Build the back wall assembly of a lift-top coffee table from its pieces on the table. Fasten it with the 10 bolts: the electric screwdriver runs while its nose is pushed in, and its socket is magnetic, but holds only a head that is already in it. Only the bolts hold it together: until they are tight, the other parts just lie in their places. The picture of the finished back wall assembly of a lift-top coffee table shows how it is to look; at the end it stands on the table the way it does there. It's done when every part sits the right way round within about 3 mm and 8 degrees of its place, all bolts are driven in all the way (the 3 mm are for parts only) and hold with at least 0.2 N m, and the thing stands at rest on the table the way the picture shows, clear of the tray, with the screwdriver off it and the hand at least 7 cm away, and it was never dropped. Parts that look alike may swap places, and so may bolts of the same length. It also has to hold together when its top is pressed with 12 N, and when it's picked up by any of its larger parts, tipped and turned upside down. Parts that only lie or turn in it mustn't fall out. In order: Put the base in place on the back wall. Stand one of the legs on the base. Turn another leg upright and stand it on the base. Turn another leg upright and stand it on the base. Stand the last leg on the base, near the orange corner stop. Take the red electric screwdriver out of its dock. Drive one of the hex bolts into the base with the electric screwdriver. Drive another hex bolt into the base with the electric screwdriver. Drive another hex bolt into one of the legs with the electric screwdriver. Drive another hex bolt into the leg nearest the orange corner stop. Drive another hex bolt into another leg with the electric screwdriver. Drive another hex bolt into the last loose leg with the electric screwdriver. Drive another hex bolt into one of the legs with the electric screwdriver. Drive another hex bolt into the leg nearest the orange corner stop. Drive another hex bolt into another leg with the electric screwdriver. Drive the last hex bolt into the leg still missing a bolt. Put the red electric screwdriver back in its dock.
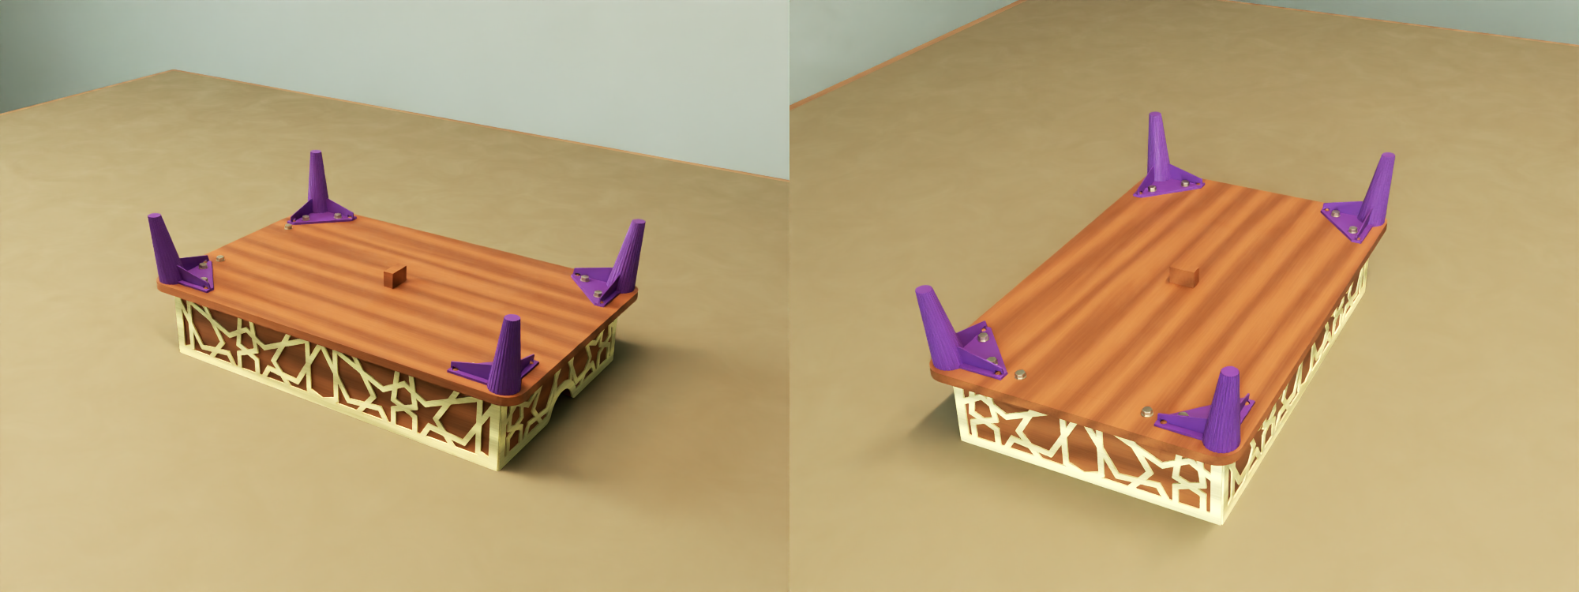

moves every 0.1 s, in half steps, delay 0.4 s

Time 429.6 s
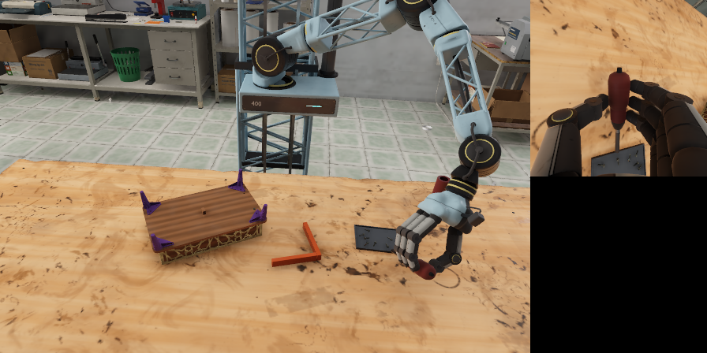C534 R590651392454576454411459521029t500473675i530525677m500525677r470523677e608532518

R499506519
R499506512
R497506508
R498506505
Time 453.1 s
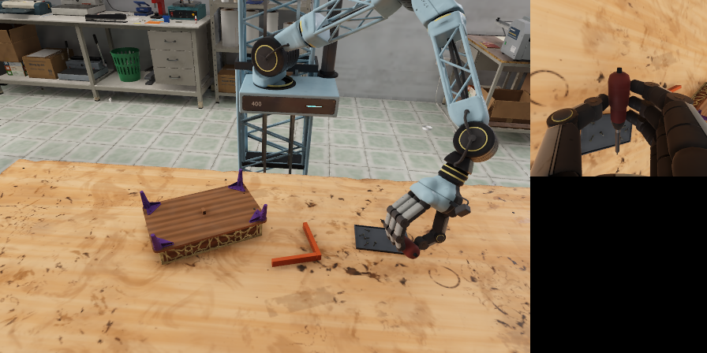C534 R588650410454585475411455509029t500473675i530525677m500525677r470524678e599520516

R445524524559490471500
R450518529555490462500
R452514534551490455500
R459504537546490449500
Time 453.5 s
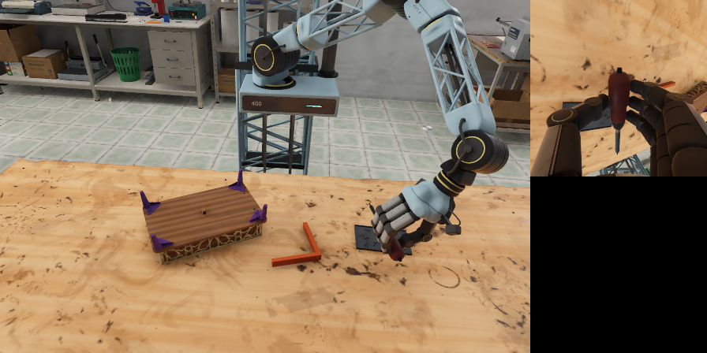C534 R578650410457590506410457488029t500473675i530525677m500525677r470524678e590524501

R461494538539490441500
R462482536532492436500
R462468531524494433500e379472466
R461460529514494432500
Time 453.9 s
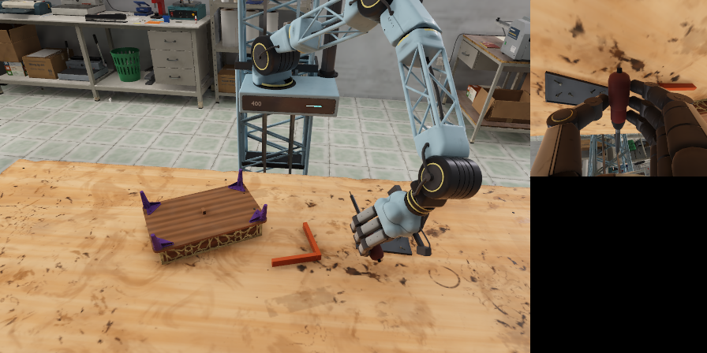C534 R569654416476589537406487470029t500473675i530525677m500526677r470524678e572526485

R459450526507496431500t500519493
R451444523500498430500
R445438520492500432500
R440436520486502435500
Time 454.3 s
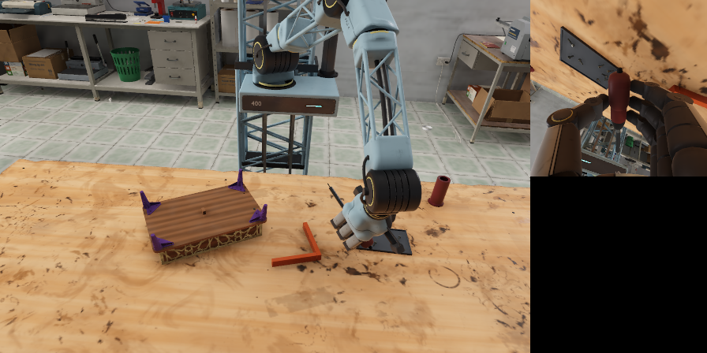C534 R562651424509582556412533465029t500473675i530525677m500526677r470524678e548522475

R433432519481502438500
R427434520477504440500
R420434524472506442500
R416436528467510445500
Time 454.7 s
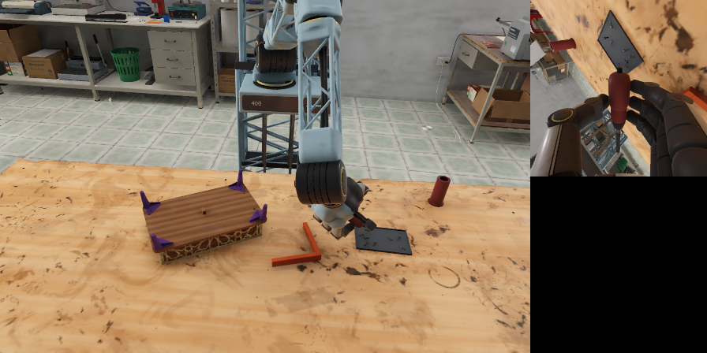C534 R553640428543570557438569462029t500474675i530525677m500526677r470524678e523514475

R411440533462512450500e395466555
R409446537460512453500
R408452544457514457500
R404458550455516461500
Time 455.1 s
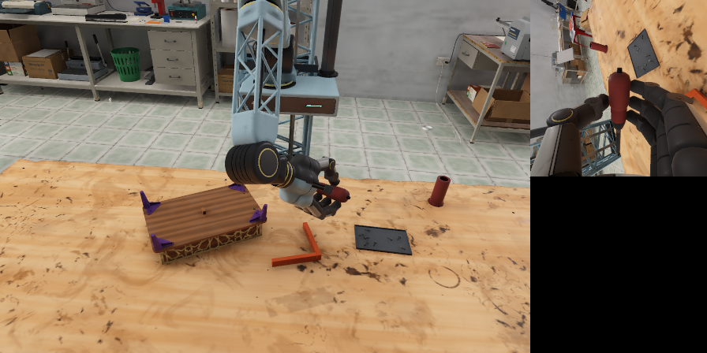C534 R540627432571555545469581450029t500474675i530525677m500526677r470524678e498505481

R402466558452518464500
R403472564449518468500
R407482572448520471500
R411494576446524474500
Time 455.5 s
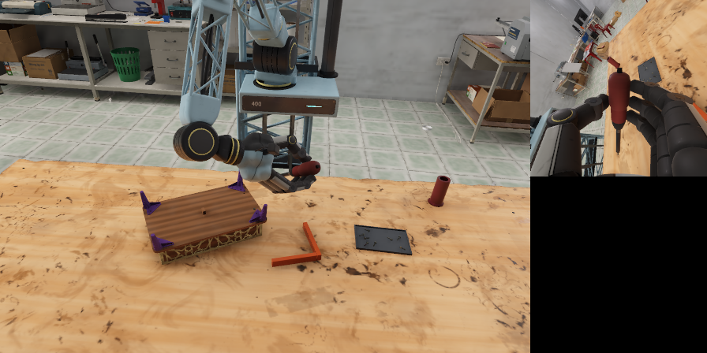C534 R522615439589539524489570429029t500474675i530525677m500526677r470524678e477499493

R417508579446526479500
R426520582446526483500e407530551
R440534567458522488500
R460544544471514492500
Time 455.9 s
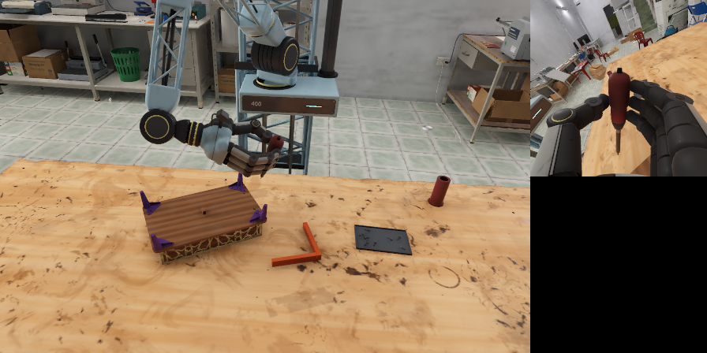C534 R502609451598521501491542410029t500474675i530525677m500526677r470524678e458496507

R477542521487506496500
R491532509
R499518503
hold
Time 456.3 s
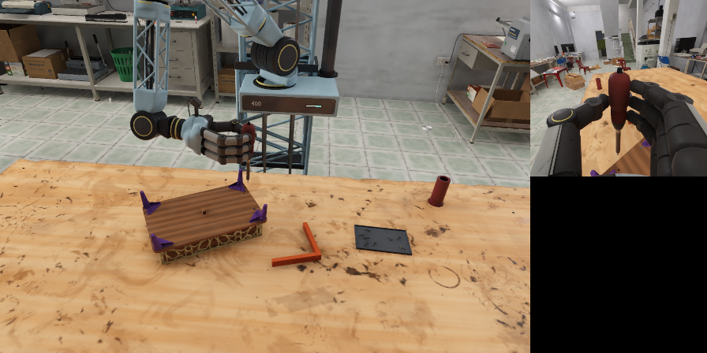C534 R487613466597505477477509403029t500474675i530525677m500526677r470524678e439501518

hold
hold
hold
hold
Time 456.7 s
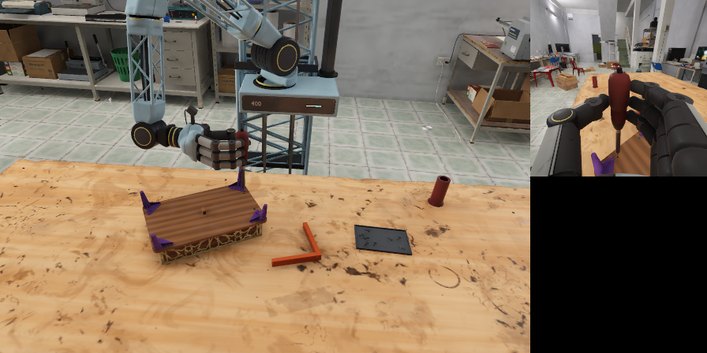C534 R484620469597502474474503403029t500474675i530525677m500526677r470524678e432508517

hold
hold
hold
hold
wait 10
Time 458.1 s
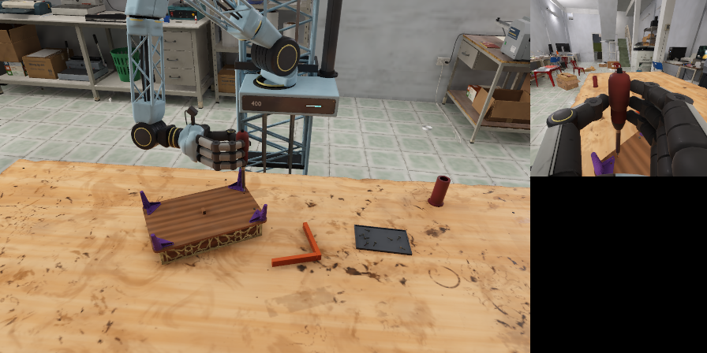C534 R484620469597502474474504403029t500474675i530525677m500526677r470524678e432508517

hold
hold
Ri500489497
hold
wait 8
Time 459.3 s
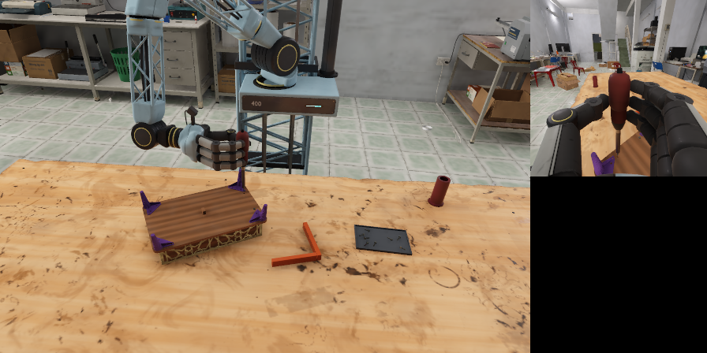C534 R484620469597502474474504403029t500474675i530525677m500526677r470524678e432508517

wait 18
R498502501
R498504501
R498506501
R500506500
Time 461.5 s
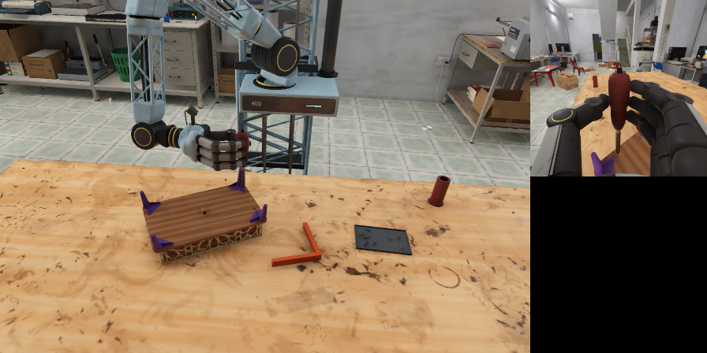C534 R484620469597502474474504403029t500474675i530525677m500526677r470524678e432508517

R502504499
R502504499m500489497
R502504499
R502504499
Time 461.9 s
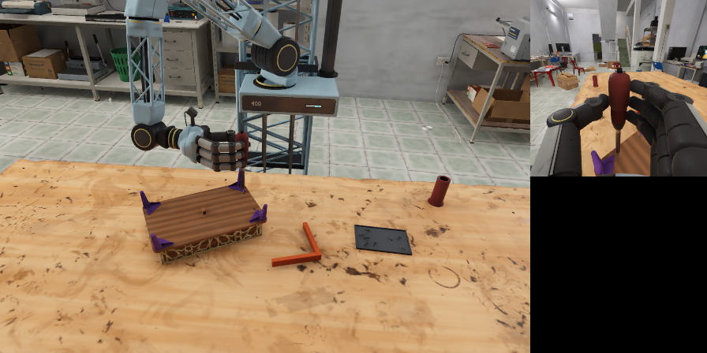C534 R484621469597502474474504403029t500474675i530525677m500526677r470524678e432508517

R504504498
Rr500490497
R502502499
R500502500
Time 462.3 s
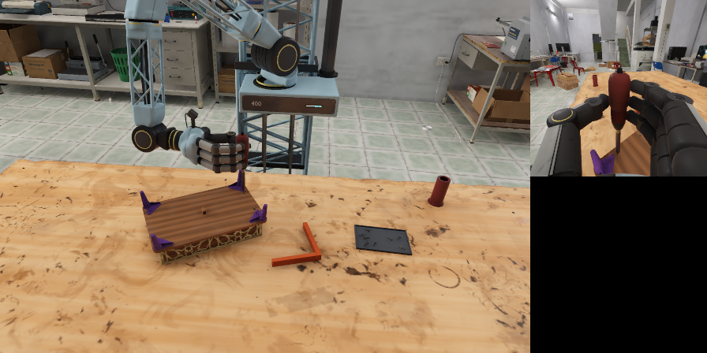C534 R484622469597502475474504403029t500474675i530525677m500526677r470524678e431509516

R498504501
R498504501
R498504501
R500504500
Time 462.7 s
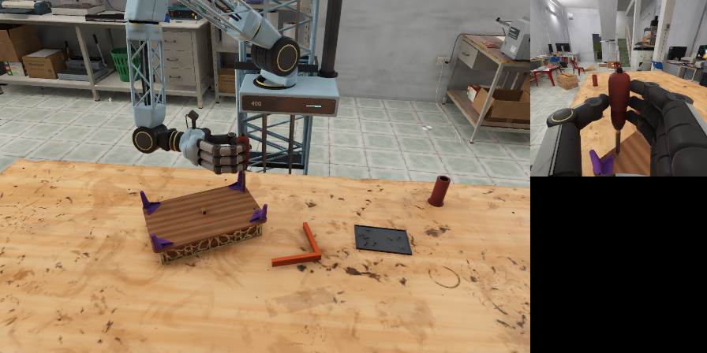C534 R485623469597502475474504403029t500474675i530525677m500526677r470524678e431510516

hold
R501504502
hold
R500506500
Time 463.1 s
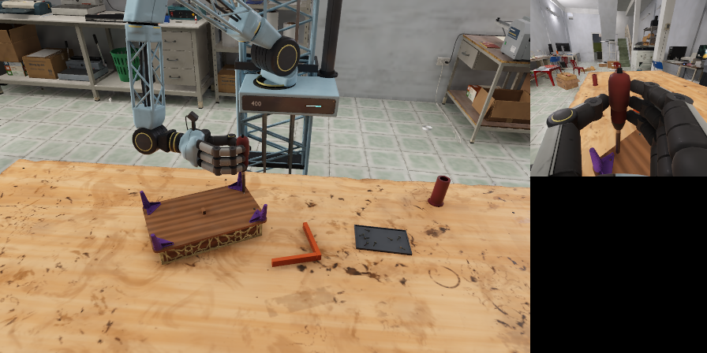C534 R484624469597502474474504403029t500474675i530525677m500526677r470524678e431511515

R500498500
hold
hold
hold
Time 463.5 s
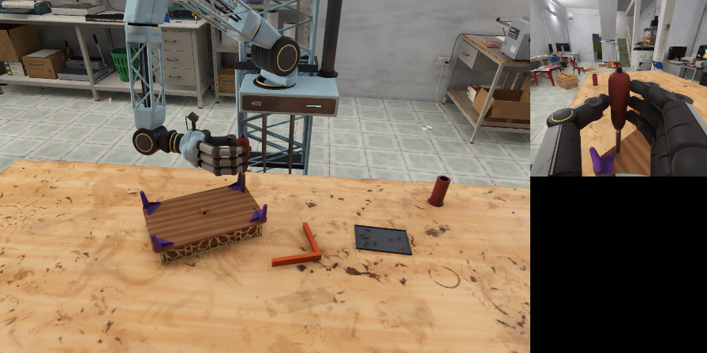C534 R484624469597502474474504403029t500474675i530525677m500526677r470524678e430511515

hold
hold
hold
hold
hold
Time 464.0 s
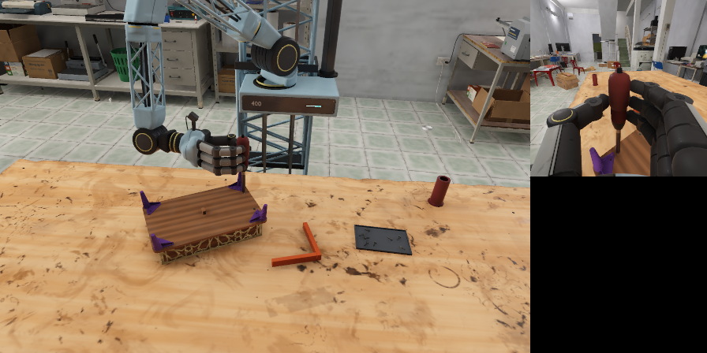C534 R484624469597502474474504403029t500474675i530525677m500526677r470524678e431511515

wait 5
R500502500
R500504500t500518494
hold
R500506500
hold
hold
hold
hold
R500504500
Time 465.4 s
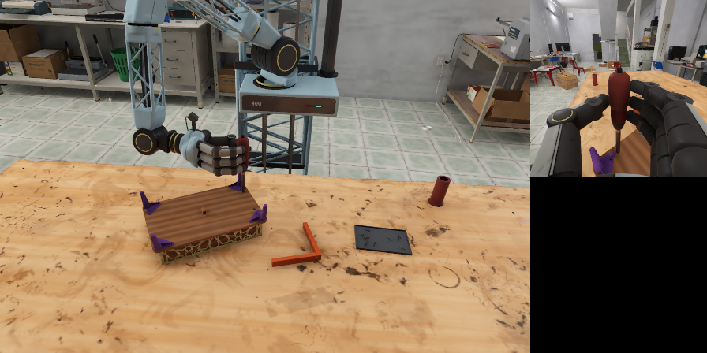C534 R484624469597502475474504403029t500473675i530525677m500526677r470524678e430512515

hold
hold
R498504501
hold
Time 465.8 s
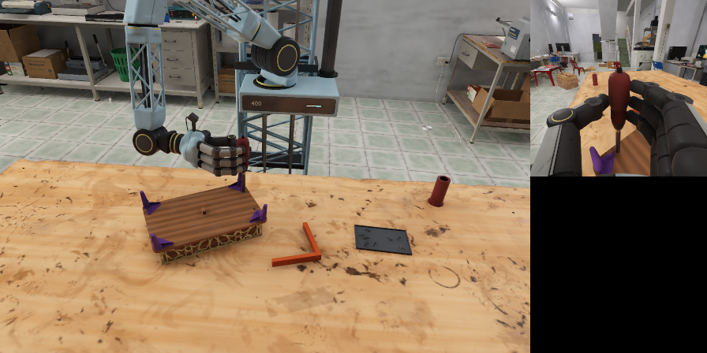C534 R484624469597502475474504403029t500473675i530525677m500526677r470524678e430512515

hold
hold
R499502498
R499504498
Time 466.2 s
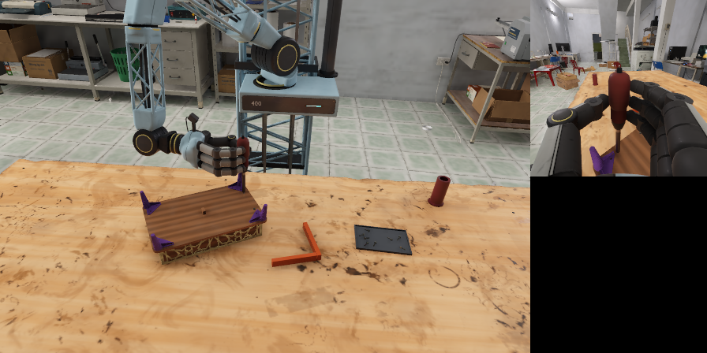C534 R484625469597502475475504403029t500473675i530525677m500526677r470524678e430512515

hold
hold
hold
hold
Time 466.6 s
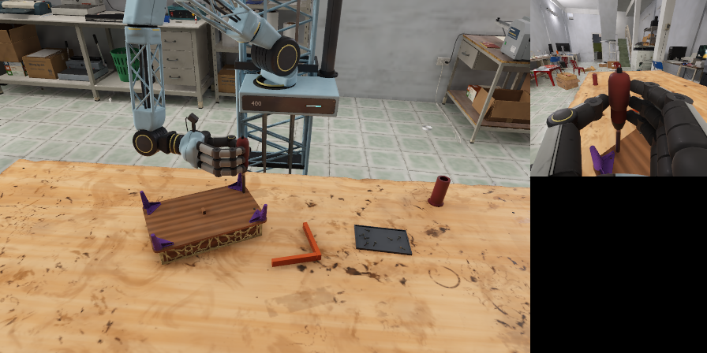C534 R484625469597502475474504403029t500473675i530525677m500526677r470524678e430512515

R500504500
hold
hold
hold
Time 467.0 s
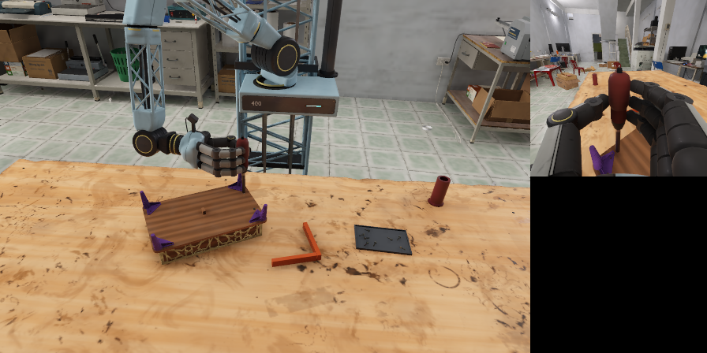C534 R484625469597502475475504403029t500473675i530525677m500526677r470524678e430512515

hold
R500504500m500489496
hold
hold
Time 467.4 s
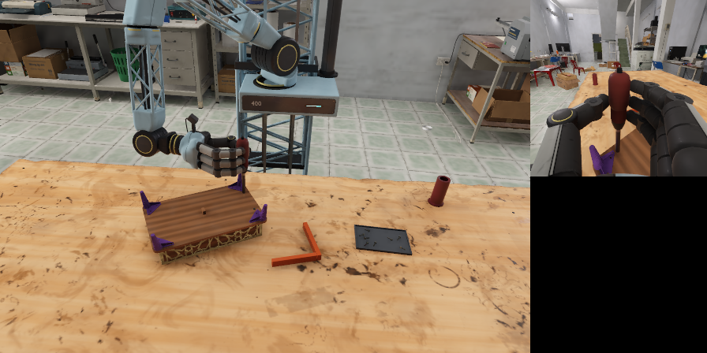C534 R484625469597502475475504403029t500473675i530525677m500526677r470524678e430513515

R500504500
hold
hold
hold
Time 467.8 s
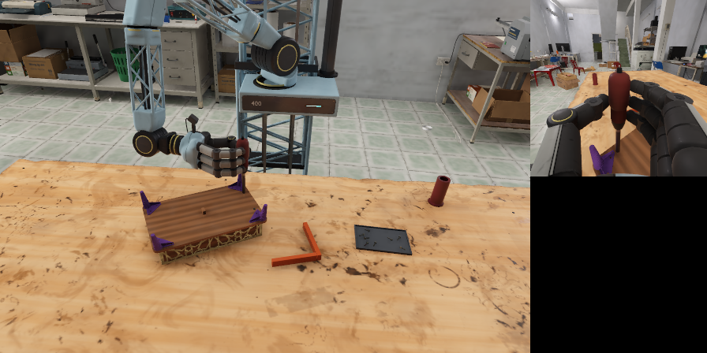C534 R484625469597502475475504403029t500473675i530525677m500526677r470524678e430513515

hold
R500504500
hold
hold
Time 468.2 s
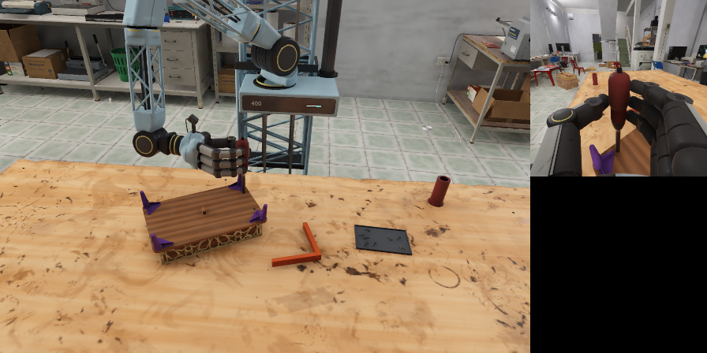C534 R484626469597502475475504403029t500473675i530525677m500526677r470524678e429513515

hold
R500504500
Rm500488496r500489496
Ri500488496
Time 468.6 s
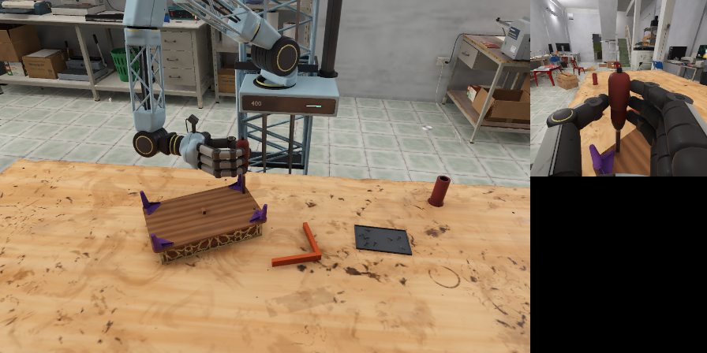C534 R484626469597502475475504403029t500473675i530525677m500526677r470524678e429513515

hold
R500504500r500490497
hold
hold
